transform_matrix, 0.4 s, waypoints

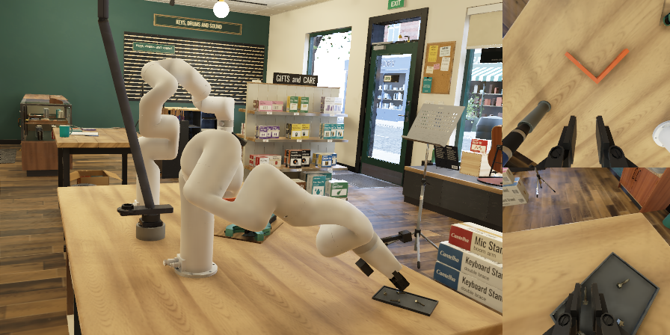R 524 -654 804, 69 -16 -71, -22 -98 1, 13. L 431 431 963, 0 0 -100, -69 -72 0, 26. Camera -349 -1552 1293, 42 89 -17, 91 -41 6
right matrix: 0.689 -0.221 0.690 0.524 -0.152 -0.975 -0.160 -0.654 0.708 0.005 -0.706 0.804; gripper: 0.013
left matrix: 0.721 -0.693 0.005 0.431 -0.693 -0.721 0.000 0.431 0.003 -0.004 -1.000 0.963; gripper: 0.026

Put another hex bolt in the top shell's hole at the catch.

right matrix: 0.691 -0.223 0.688 0.523 -0.154 -0.975 -0.161 -0.655 0.707 0.005 -0.707 0.804
left matrix: 0.721 -0.693 0.005 0.431 -0.693 -0.721 0.000 0.431 0.004 -0.003 -1.000 0.963
